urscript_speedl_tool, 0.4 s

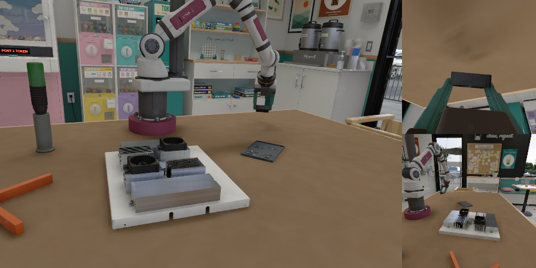R 273 230 1153, 12 83 54, -98 2 18, 52. Camera 298, 2 30 95, 100 -5 0

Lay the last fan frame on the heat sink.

speedl(in_tool([0.077, -0.002, -0.061, 0.06, 0.86, 0.10]), a=5)
rq_move(120)
